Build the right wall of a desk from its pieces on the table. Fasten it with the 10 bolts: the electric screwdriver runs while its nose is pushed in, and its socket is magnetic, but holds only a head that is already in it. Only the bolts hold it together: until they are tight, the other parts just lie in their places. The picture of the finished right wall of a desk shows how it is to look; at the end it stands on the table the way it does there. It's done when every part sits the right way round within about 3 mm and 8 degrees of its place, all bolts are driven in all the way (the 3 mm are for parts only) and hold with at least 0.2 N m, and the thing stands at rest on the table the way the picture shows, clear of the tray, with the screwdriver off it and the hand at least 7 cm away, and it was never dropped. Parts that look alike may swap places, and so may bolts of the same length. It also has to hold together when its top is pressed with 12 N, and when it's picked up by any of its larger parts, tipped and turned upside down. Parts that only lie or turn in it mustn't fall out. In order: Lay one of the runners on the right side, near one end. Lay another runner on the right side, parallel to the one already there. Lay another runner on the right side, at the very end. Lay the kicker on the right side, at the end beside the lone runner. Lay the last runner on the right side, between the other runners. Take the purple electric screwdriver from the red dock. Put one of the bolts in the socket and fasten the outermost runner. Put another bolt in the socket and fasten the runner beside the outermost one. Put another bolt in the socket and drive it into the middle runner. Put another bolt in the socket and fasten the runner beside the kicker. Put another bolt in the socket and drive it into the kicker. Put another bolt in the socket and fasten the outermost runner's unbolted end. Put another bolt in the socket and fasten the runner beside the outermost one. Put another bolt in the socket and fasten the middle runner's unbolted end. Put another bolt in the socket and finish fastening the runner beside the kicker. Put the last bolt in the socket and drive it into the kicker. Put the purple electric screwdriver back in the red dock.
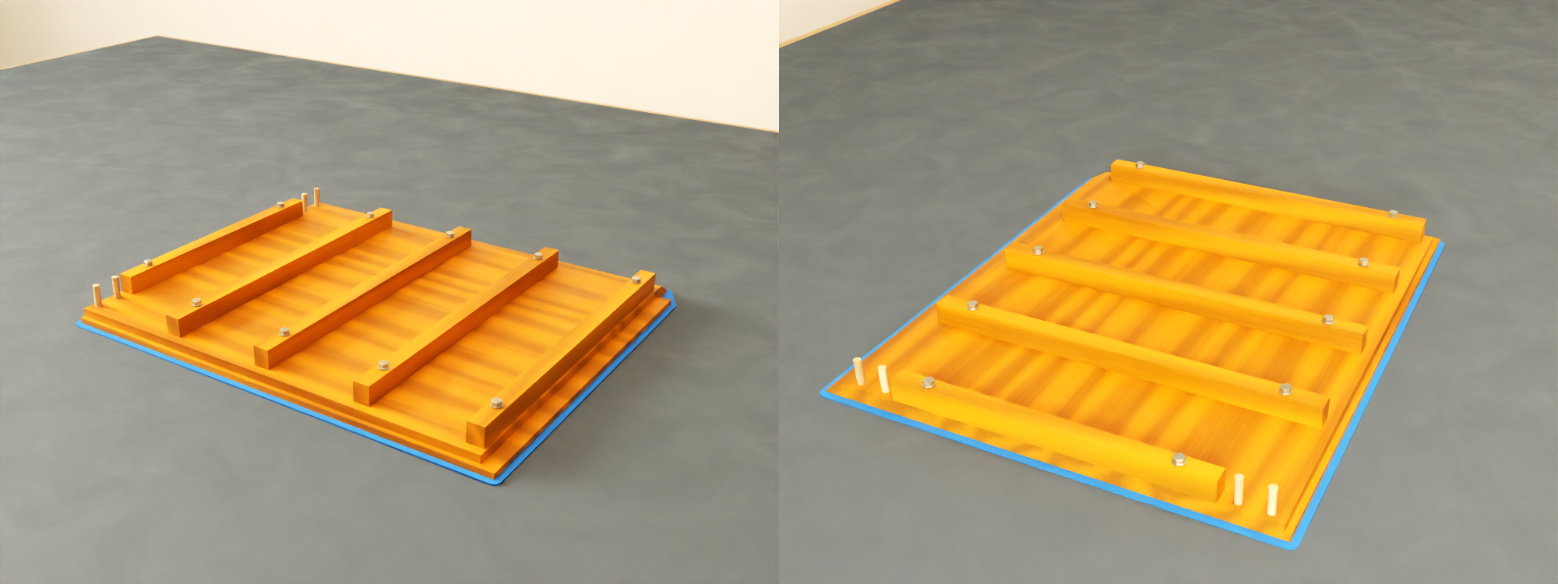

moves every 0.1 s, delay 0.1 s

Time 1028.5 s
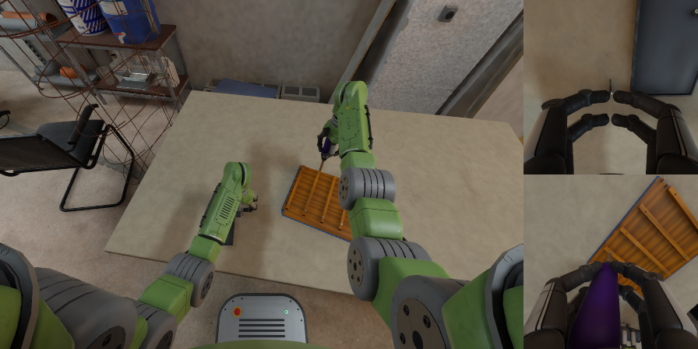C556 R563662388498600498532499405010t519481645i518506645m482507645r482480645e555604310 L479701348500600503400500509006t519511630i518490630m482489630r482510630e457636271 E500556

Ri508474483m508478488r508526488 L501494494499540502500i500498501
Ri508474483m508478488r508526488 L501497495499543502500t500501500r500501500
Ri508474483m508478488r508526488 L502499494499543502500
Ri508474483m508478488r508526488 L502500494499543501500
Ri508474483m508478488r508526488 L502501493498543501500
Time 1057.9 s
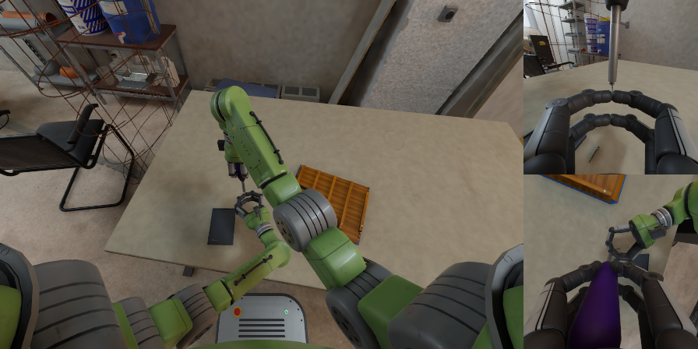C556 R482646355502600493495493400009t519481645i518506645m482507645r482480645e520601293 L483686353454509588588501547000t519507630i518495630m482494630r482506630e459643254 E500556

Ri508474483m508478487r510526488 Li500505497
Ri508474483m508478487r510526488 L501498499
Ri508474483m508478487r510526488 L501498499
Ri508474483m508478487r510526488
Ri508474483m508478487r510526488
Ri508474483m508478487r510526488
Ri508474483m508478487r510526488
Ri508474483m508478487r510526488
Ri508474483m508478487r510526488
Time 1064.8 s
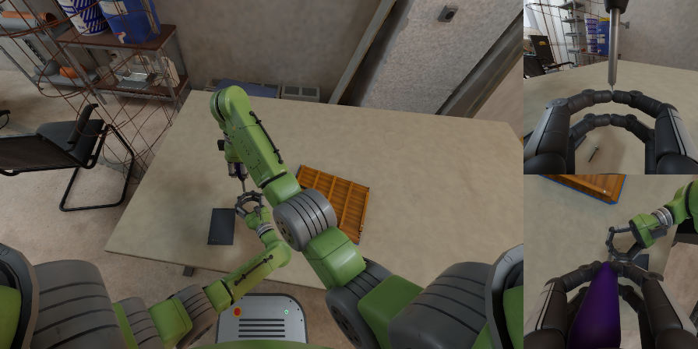C556 R482646355502600493495493400009t519481645i518506645m482507645r482480645e520601293 L483685353453509588588501547000t519507630i518495630m482494630r482506630e460642254 E500556

Ri508474484m508478487r509526488 L501499499500493500500m500506498
Ri508474484m508478487r509526488 L500499499500495500500
Ri508474484m508478487r509526488 L500498499
R500498498i508474484m508478487r509526488 L499498499500499500500
Ri508474484m508478487r509526488 L499498499
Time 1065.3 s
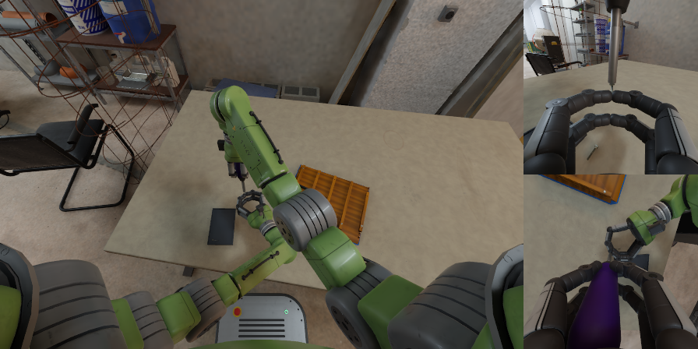C556 R482646355502600493495493400009t519481645i518506645m482507645r482480645e520601293 L483685353446509584584501554000t519507630i518495630m482494631r482506630e464642258 E500556

Ri508474484m508478487r509526488
Ri508474484m508478487r509526488
Ri508474484m508478487r509526488
Ri508474484m508478487r509526488
Ri508474484m508478487r509526488
Ri508474484m508478487r509526488
Ri508474484m508478487r509526488
Ri508474484m508478487r509526488
Ri508474484m508478487r509526488
Ri508474484m508478487r509526488
Ri508474484m508478487r509526488
Ri508474484m508478487r509526488
Ri508474484m508478487r509526488
Ri508474484m508478487r509526488
Ri508474484m508478487r509526488
Ri508474484m508478487r509526488
Ri508474484m508478487r509526488
Ri508474484m508478487r509526488
Ri508474484m508478487r509526488
Ri508474484m508478487r509526488
Ri509474484m508478487r509526488
Ri509474484m508478487r509526488
Ri509474484m508478487r509526488
Ri509474484m508478487r509526488
Ri509474484m508478487r509526488
Ri509474484m508478487r509526488
Ri509474484m508478487r509526488
Ri509474484m508478487r509526488
Ri509474484m508478487r509526488 Lt500499500
Ri509474484m508478487r509526488
Ri509474484m508478487r509526488
Ri509474484m508478487r509526488 Lt500498500
Ri509474484m508478487r509526488
Ri509474484m508478487r509526488
R501497499i509474484m508478487r509526488 Li500506496
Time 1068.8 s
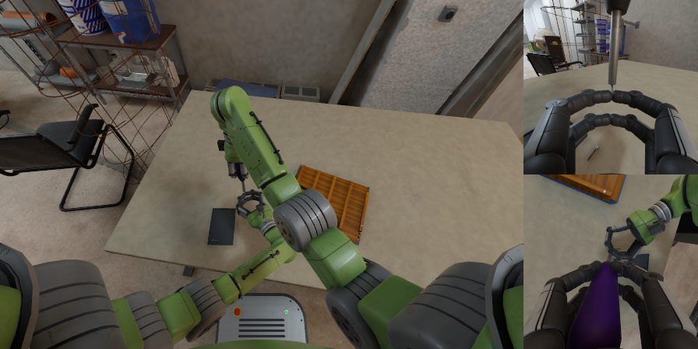C556 R482646355502600493495494400009t519481645i518506645m482507645r482480645e520601293 L483685353445509583584501555000t519507630i518494630m482494631r482506630e464642258 E500556

R500496499i509475484m508478487r509526488 L500500499
R500493499i509474484m508478487r509526488 L500503498
R499491499i509474484m508478487r509526488 L500505498
R499489500i509474484m508478487r509526488 L500505498
R501490501i509475484m508478487r509526488 L499505499499501500500t500499499i500502498m500503498r500496498
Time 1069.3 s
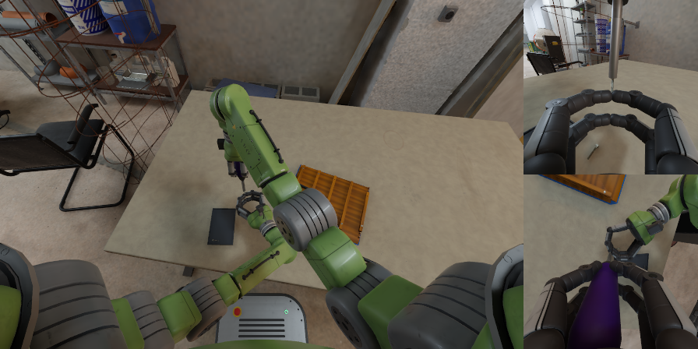C556 R482644355502600494494494400009t519481645i518506645m482507645r482480645e520600293 L483686353445509583584501555000t519507631i518496629m482494631r482506630e464642258 E500556

R513492503i509475484m508478487r509526488 L493504499496505498500t500500499i500499500m500500499r500499500
R527495503i509475484m508478487r509526488 L485501498491509495500t500503500i500495501m500496500r500503500
R541496505i509474484m508478487r509526488 L478498497487512493500t500506500i500492501m500494500r500506500
R549496508i509475484m508478487r509526488e524496498 L476497496486514490500t500502500i500496501m500497500r500503500
R551500510i509475484m508478487r509526488 L478498492486511486500t500505500i500493500m500494500r500507500e466491464
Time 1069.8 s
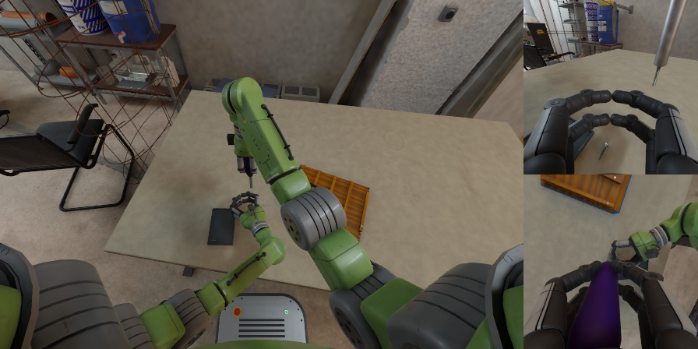C556 R492642357501600494494494400009t519481645i518506645m482507645r482480645e525598292 L478688353455523587589502545002t519510630i518492630m482491631r482508630e453642250 E500556

R551503511501500500500i509475484m508478487r509526488 L483498488485506481500t500502500i500497500m500497500r500503500
R552508511i509475484m508478487r509526488 L488500483485499478500t500505500i500494500m500495500r500506500
R552505512501500500500i509475484m508478487r509526488 L492498480484492475500t500502500i500498500m500498500r500502500
R551508511501500500500i509475484m508478487r509526488 L493500477483488475500t500505500i500495500m500495500r500505500
R550509511502500500500i509475484m508478487r509526488 L494500476483485476500t500502500i500498500m500498500r500502500
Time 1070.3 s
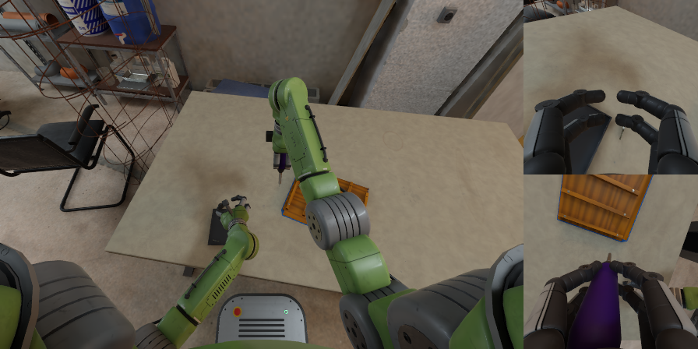C556 R519646364501600494495494400009t519481645i518506645m482507645r482480645e537601292 L469690346475557578589481543014t519515630i518485630m482485631r482515630e442639235 E500556

R550508511i509475484m508478487r509526488 L495500476482483477500t500504500i500495500m500495500r500505500
R549506511501500500500i509475484m508478487r509526488e519499505 L495500478481482479500t500502500i500498500m500498500r500502500
R549505513502500500500i509475484m508478487r509526488 L495501478480481480500t500504500i500496500m500496500r500504500
R549507514i509475484m508478487r509526488 L495504477479480482500t500502500i500498500m500498500r500502500
R549508513501500500500i509475484m508478487r509526488 L495505476478479483500t500504500i500496500m500496500r500504500
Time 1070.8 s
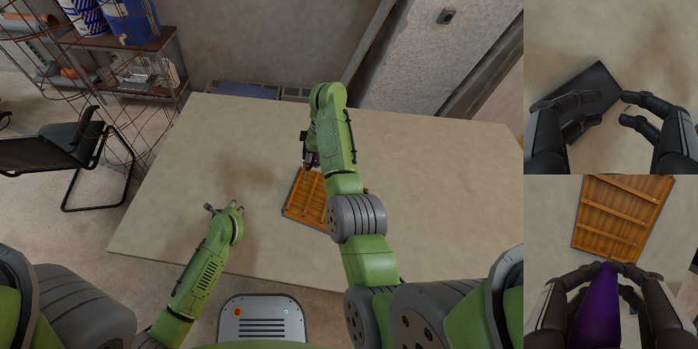C556 R544652370499600496495496400009t519481645i518506645m482507645r482480645e547604295 L466693334485586549560469573023t519520630i518480630m482480631r482519630e443637233 E500556

R549505513502500500500i509475484m508478487r509526488 L494502477478478485500t500502500i500498500m500498500r500502500
R548505512i509475484m508478487r509526488 L494503478477477488500t500504500i500496500m500496500r500504500
R547505512502500500500i509475484m508478487r509526488 L494506479478478490500t500502500i500498500m500498500r500502500
R540506509i509475484m508478487r509526488 L495513484483484493500t500503500i500497500m500497500r500503500
R531506506i509475484m508478487r509526488 L497520489489491496500
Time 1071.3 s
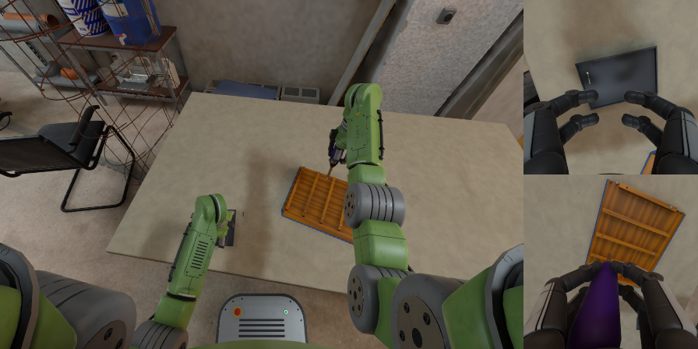C556 R570656377499600498495498400009t519481645i518506645m482507645r482480645e557603301 L463696322498600510521491597033t519525630i518476630m482476631r482524631e448635239 E500556

R517505502i509475484m508478487r509526488 L498516494495496499500
R506501500i509475484m508478487r509526488 L498507497
Ri509475484m508478487r509526488 L499502498
Ri509475484m508478487r509526488 L499501498
Ri509475484m508478487r509526488 L499500499
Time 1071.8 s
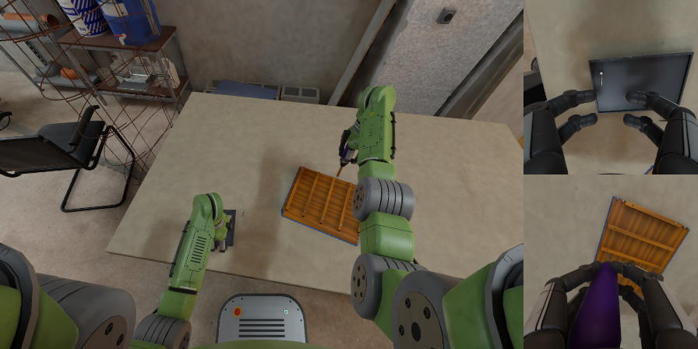C556 R579659379499600498495498400009t519481645i518506645m482507645r482480645e561603303 L463702319501600500512500599036t519526630i518474630m482474631r482526631e448636241 E500556

Ri509475484m508478487r509526488
Ri509475484m508478487r509526488
Ri509475484m508478487r509526488
Ri509475484m508478487r509526488
R499500499i509475484m508478487r509526488
R499504499i509475484m508478487r509526488
